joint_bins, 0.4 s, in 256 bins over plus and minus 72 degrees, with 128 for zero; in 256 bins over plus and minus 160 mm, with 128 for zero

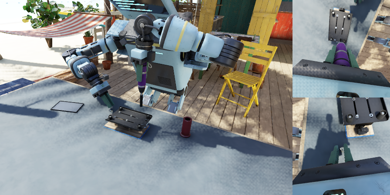R joints 88 53 -70 125 85 -60 144, 407 -95 43, 0 62 -79, 98 14 11, 17. L joints 137 33 -80 106 109 -101 -14, 456 117 266, 0 -5 -100, -100 1 0, 33. Torso joints 337. Base. Camera 1107 476 566, -78 -40 -47, -47 88 4

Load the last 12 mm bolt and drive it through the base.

135 124 124 129 124 119 81 39 128 128 128 128 128 128 128 1 128 128 128 128
